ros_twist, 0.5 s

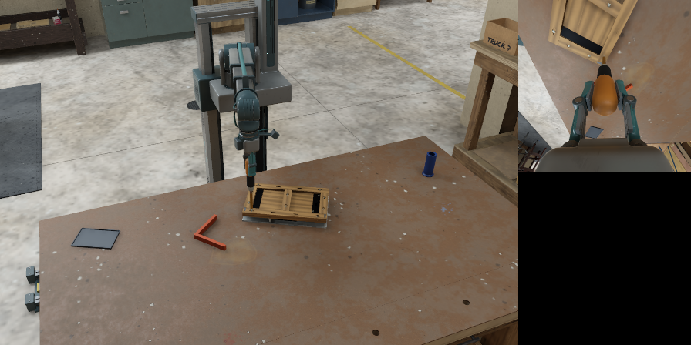R 736 -166 233, 0 -1 -100, 100 4 0, 34. Base. Camera 2134 -567 1209, -79 25 -56, 31 95 -2

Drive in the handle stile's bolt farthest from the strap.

twist: {linear: {x: -0.001, y: 0.000, z: -0.017}, angular: {x: 0.00, y: 0.00, z: 0.00}}
gripper: {position: 0.000}
cmd_vel: {linear: {x: 0.000, y: 0.000}, angular: {z: 0.000}}
